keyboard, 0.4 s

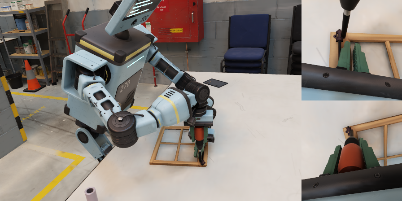R 127 621 929, 0 100 1, -98 0 21, 38. L 122 729 969, -33 56 -76, -91 1 41, 8. Base. Camera 755, -5 42 91, 99 11 0

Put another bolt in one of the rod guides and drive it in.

R> x38
